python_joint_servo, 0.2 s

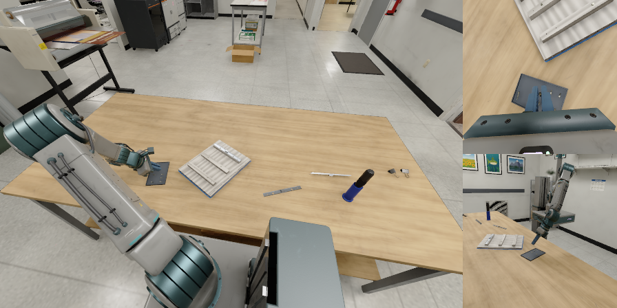R joints 25 50 -21 103 -35 27 -41, 394 -433 74, -24 -46 -85, -60 76 -24, 6. Torso joints 535. Base. Head -80 47. Camera -63 71 786, 12 -67 -73, -98 -17 0
arm.servo_j([0.432, 0.870, -0.364, 1.804, -0.610, 0.468, -0.720])
arm.gripper.move(0.006)
torso.move(0.535)
base.move(0.000, 0.000, 0.000)
head.move(-1.395, 0.816)

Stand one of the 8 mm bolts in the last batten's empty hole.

arm.servo_j([0.233, 0.978, -0.541, 1.801, -0.762, 0.542, -0.647])
arm.gripper.move(0.000)
